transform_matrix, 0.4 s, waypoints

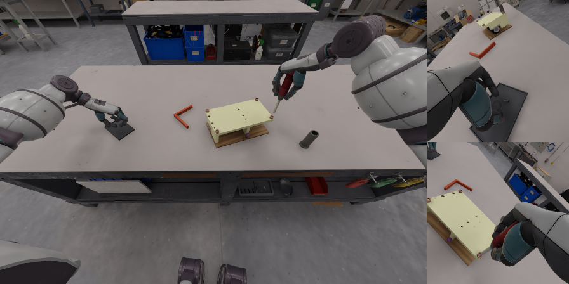R 767 -205 239, 0 -2 -100, 72 70 -1, 22, tips 20 36 153, 33 78 155, 9 77 154. L 659 586 30, -9 -6 -99, -37 93 -2, 2, tips 24 -42 134, 27 -75 135, 9 -54 93. Base. Head 8 54. Camera 215 10 600, 58 8 -81, 14 -99 0
right matrix: -0.696 0.718 0.004 0.767 0.718 0.696 -0.017 -0.205 -0.015 -0.009 -1.000 0.239; gripper: 0.022; thumb: 0.020 0.036 0.153; index: 0.033 0.078 0.155; middle: 0.009 0.077 0.154
left matrix: -0.924 -0.370 -0.094 0.659 -0.366 0.929 -0.056 0.586 0.108 -0.017 -0.994 0.030; gripper: 0.002; thumb: 0.024 -0.042 0.134; index: 0.027 -0.075 0.135; middle: 0.009 -0.054 0.093
base: 0.000 0.000 0.000
head: 0.140 0.942

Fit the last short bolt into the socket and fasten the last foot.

right matrix: -0.696 0.718 0.004 0.767 0.718 0.696 -0.017 -0.205 -0.015 -0.009 -1.000 0.240; gripper: 0.006; thumb: 0.023 0.062 0.145; index: 0.031 0.063 0.150; middle: 0.008 0.070 0.151
left matrix: -0.957 -0.274 -0.099 0.649 -0.271 0.962 -0.037 0.579 0.105 -0.009 -0.994 0.001; thumb: 0.024 -0.042 0.133; index: 0.027 -0.074 0.135
head: 0.138 0.942
